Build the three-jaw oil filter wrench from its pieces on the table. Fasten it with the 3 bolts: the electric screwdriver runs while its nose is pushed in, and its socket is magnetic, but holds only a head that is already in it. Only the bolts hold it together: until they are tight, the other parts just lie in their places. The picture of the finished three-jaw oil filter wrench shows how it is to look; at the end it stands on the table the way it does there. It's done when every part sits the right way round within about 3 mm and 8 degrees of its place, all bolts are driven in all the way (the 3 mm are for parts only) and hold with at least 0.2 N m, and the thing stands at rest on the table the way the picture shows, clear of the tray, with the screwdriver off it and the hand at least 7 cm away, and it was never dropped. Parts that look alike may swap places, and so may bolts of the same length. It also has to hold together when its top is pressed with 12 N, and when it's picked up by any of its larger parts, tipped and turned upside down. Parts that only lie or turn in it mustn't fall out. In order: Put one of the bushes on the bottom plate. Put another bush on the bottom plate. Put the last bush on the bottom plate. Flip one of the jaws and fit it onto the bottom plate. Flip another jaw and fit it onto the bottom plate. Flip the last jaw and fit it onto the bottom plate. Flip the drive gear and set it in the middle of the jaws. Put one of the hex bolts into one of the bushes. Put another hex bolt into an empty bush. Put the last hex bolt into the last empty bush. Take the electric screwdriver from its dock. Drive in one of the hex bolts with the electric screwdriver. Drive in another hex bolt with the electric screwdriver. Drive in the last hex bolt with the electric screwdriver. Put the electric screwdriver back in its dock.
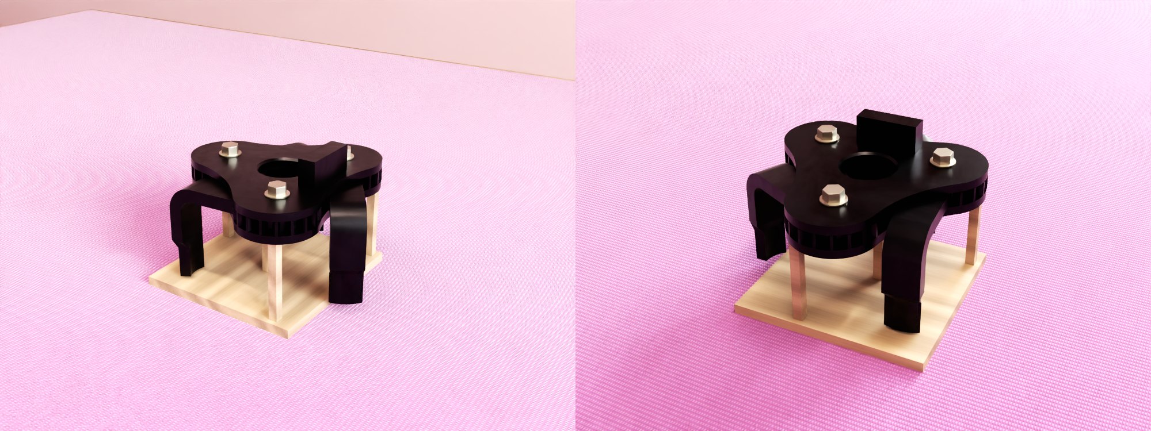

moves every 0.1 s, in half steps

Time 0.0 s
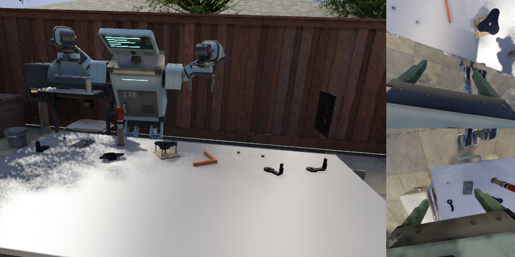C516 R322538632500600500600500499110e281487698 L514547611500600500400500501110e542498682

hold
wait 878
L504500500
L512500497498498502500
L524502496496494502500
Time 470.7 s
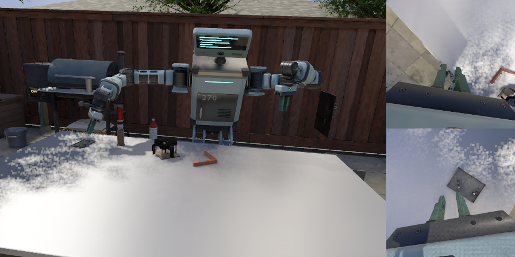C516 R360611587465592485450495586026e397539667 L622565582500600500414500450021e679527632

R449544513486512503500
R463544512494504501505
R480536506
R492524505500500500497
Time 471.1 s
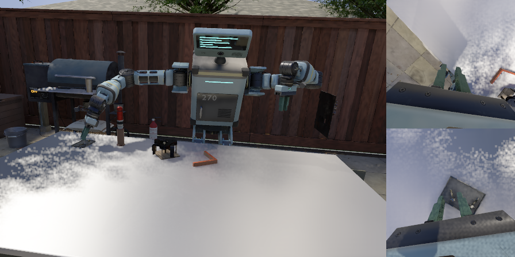C516 R351620590463591481455500589031e397540667 L622565582500600500414500450021e679527632

R500512500
hold
hold
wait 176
R500502500500500500496
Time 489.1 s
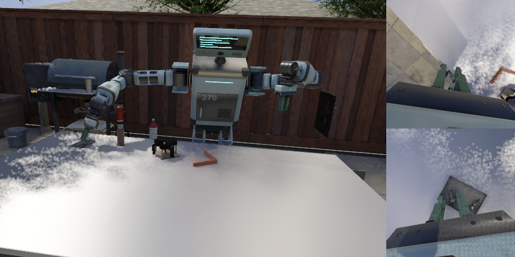C516 R351621590463591481454500589028e397540666 L622565582500600500414500450021e679527632

R500506502
R502512502500500500492
R500516502
R500518502
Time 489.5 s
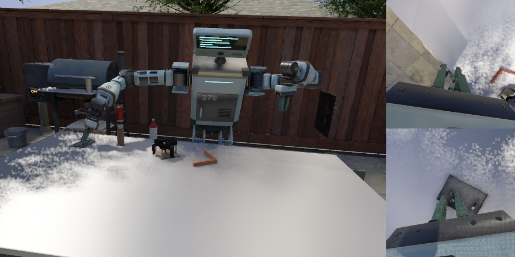C516 R351624590463591481454500589020e397540665 L622565582500600500414500450021e679527632

R500518502
R502514500
hold
R500502500
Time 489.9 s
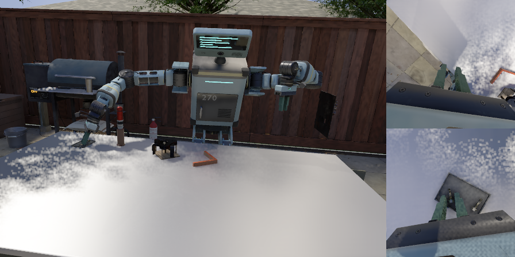C516 R351627590463591481455500589020e397541664 L622565582500600500414500450021e679527632

R500500500500500500480
hold
hold
hold
hold
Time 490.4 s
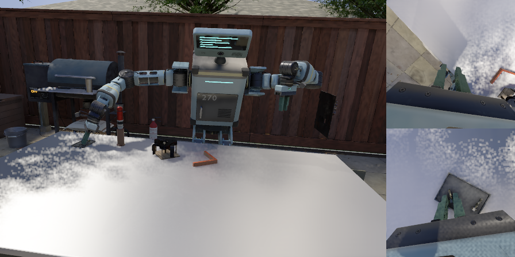C516 R351627590463591481455500589013e397541664 L622565582500600500414500450021e679527632

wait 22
R500492500
R500480500
R500462500
R500444502
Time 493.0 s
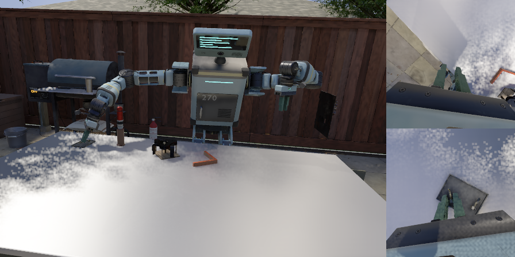C516 R351622590463591481455500589013e397540666 L622565582500600500414500450021e679527632

R508426499
R516414498498502498500
R538416496495506490500
R560424494490510483500
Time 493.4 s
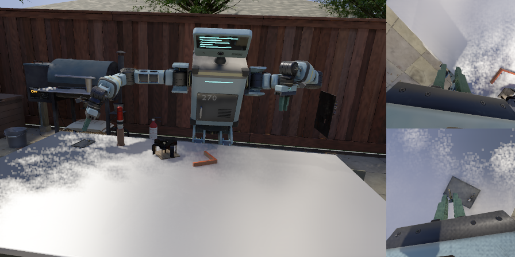C516 R356605590465592480456503590013e396538673 L622565582500600500414500450021e679527632

R577436489487514473500
R589444486485516465500
R595450483485518465500
R597454485487518465500
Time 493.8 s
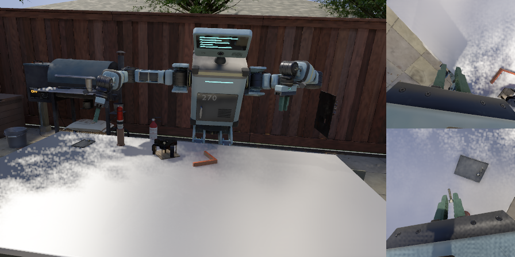C516 R374592587482595473470521593013e397536678 L622565582500600500414500450021e679527632

R599458485489516465500e501506506
R601462486491516465500
R603464486493516465500
R605468484492518463500
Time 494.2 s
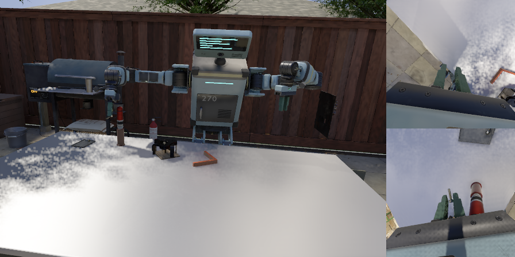C516 R395583584502594467488533593013e397537680 L622565582500600500414500450021e679528632

R605476484494518462500
R603482486496516460500
R605488486498516460500
R607492486498516460500
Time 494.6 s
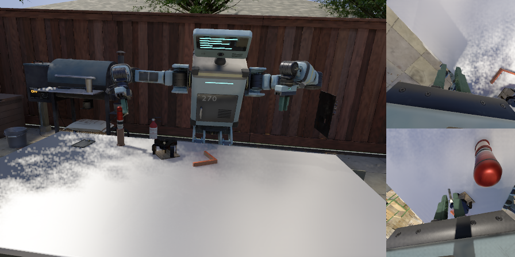C516 R418578581524589462510537593013e397536679 L622565582500600500414500450021e679528632

R607496486500516460500
R607500486500516460500
R605508486502514460500
R605516486504512459500
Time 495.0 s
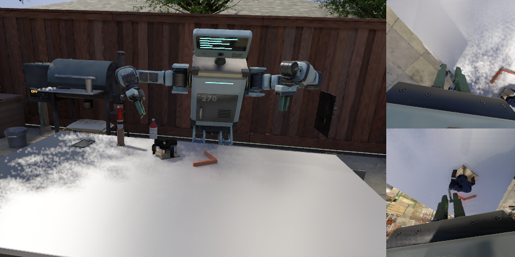C516 R441578578544580459531530590013e396537676 L622565582500600500414500450021e679528632

R605520488506512459500
R603520488506512459500
R595524489508512457500
R585530490510510457500e503504464
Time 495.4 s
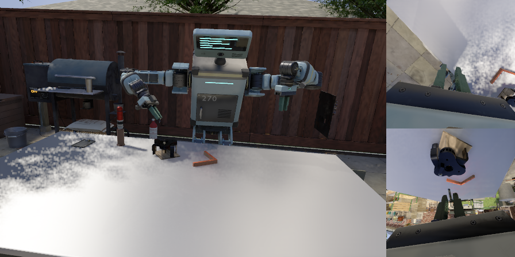C516 R463583576563565458545513588013e397538669 L622565582500600500414500450021e679528632

R569534491509508465500
R553538491506506479500e504504461
R540548494503502490500
R530548495
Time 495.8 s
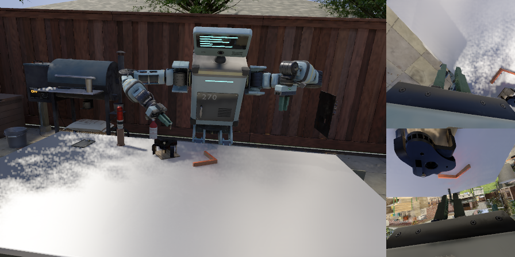C516 R476590574572555458550500586013e398539661 L622565582500600500414500450021e679526632

R516556498
R506552499e504506480
R502542500
R500528500
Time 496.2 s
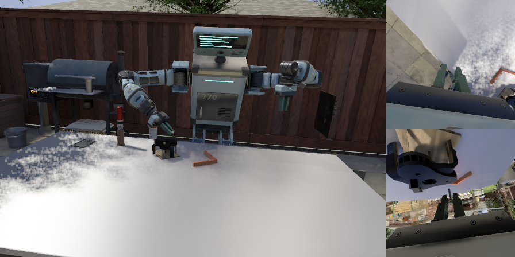C516 R478601574572555458550500586013e399541656 L622565582500600500414500450021e679526632

R498516500
hold
R500500500
hold
hold
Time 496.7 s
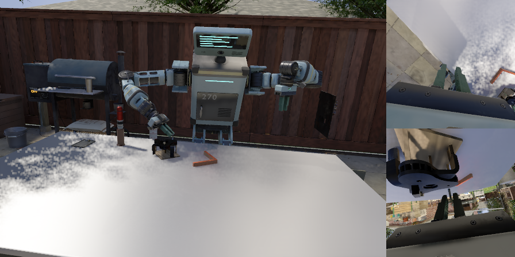C516 R478603574572555458550500587013e399542656 L622565582500600500414500450021e679526632

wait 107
R498504500
R498506502502500500500
R500508502
R500508502
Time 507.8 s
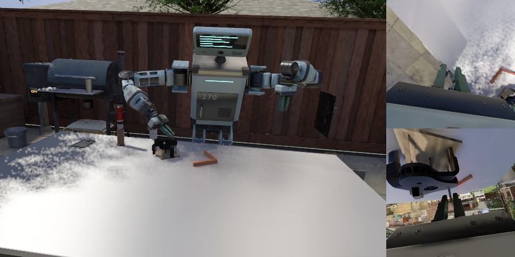C516 R478604574572555458550499586013e399542656 L622565582500600500414500450021e679526632

hold
R498504500
R500504500
R502504500
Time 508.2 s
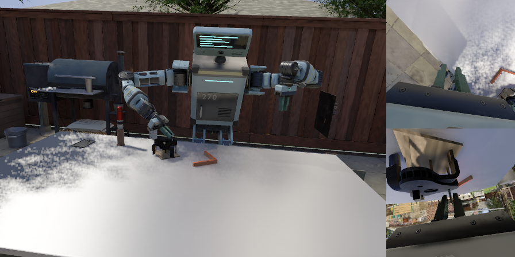C516 R478605574572555458550499586013e399543655 L622565582500600500414500450021e679526632

hold
hold
R500500500
hold
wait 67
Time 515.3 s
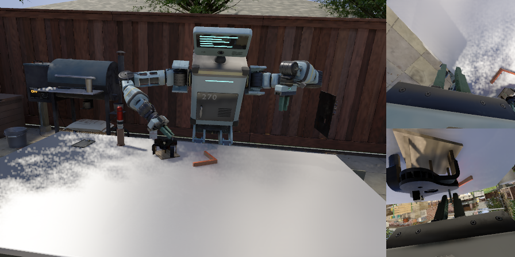C516 R478606574572555459550499587013e399543655 L622565582500600500414500450021e679526632

R500500500502500498500
hold
R502502502
hold
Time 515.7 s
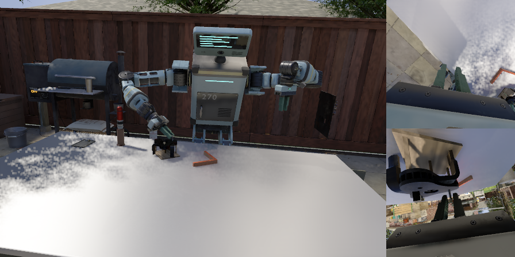C516 R478606574573555459550498586013e399543655 L622565582500600500414500450021e679526632

hold
hold
hold
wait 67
R500502500
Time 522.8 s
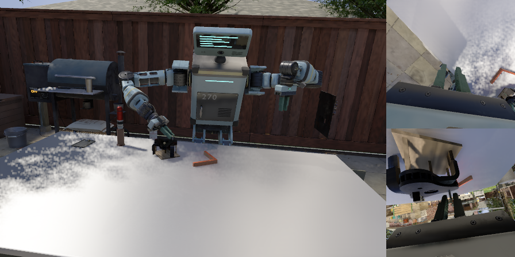C516 R478606574573555459550498586013e399543655 L622565582500600500414500450021e679526632

R502504500
R502506500
R500506500
R500508498
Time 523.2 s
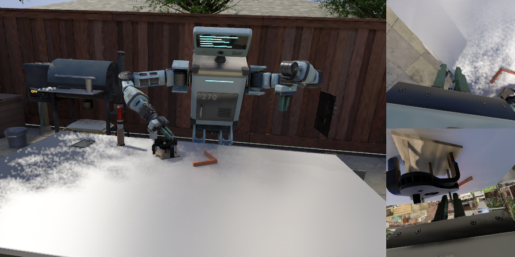C516 R478607574573555459550498586013e399543655 L622565582500600500414500450021e679526632

R500508498
R500504498498500502500
hold
R502500498500500500500
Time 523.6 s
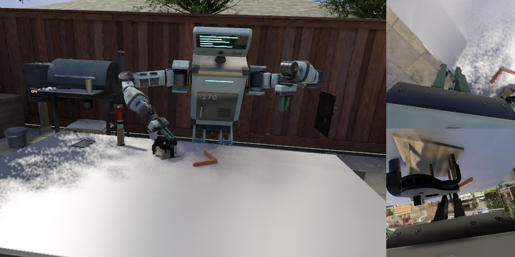C516 R478608574572555459550499587013e399544654 L622565582500600500414500450021e679526632

hold
hold
R500500500
hold
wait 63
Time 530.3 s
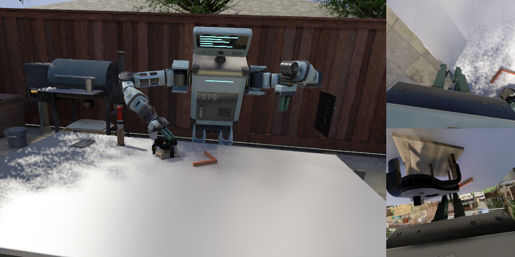C516 R478608574573555459550499587013e399544654 L622565582500600500414500450021e679526632

R500500500500500500514
R500500500500500500506
hold
hold
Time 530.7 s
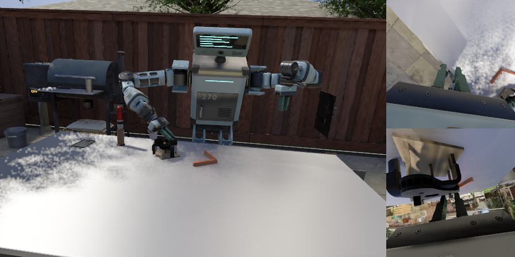C516 R478608574573555459550499587019e399544654 L622565582500600500414500450021e679526632

hold
hold
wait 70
R500498500
R496492502
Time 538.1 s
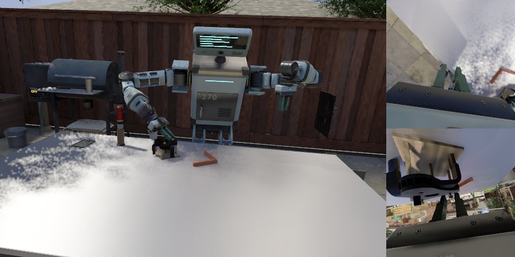C516 R478608574573555459550499587019e399544654 L622565582500600500414500450021e679526632

R490484505
R477472516
R463468530500500502500
R444478549505500514500
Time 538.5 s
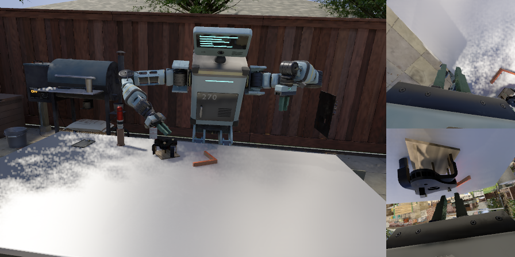C516 R472602579572557459550499587019e398541661 L622565582500600500414500450021e679526632

R430494565510498525500
R421506574515498531500
R419512576515500531500
R419514576515498531500
